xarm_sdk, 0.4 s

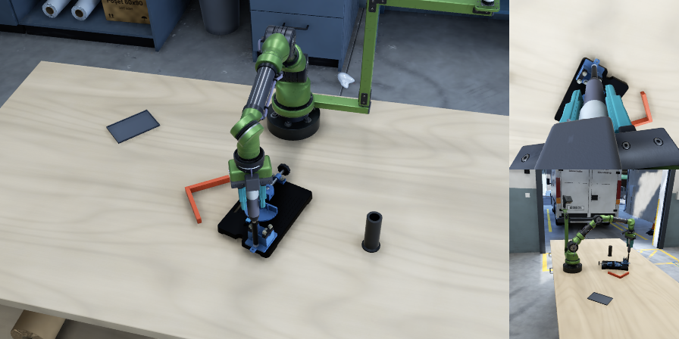R 530 18 198, 3 1 -100, 37 -93 0, 34. Camera 1487 334 1287, -68 -22 -70, -26 97 -5
arm.set_servo_cartesian([530.4, 18.4, 198.2, 179.9, -1.8, 21.8])
arm.set_gripper_position(310)

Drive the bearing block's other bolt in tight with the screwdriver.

arm.set_servo_cartesian([530.4, 18.3, 192.3, 180.0, -1.8, 21.7])
arm.set_gripper_position(1)
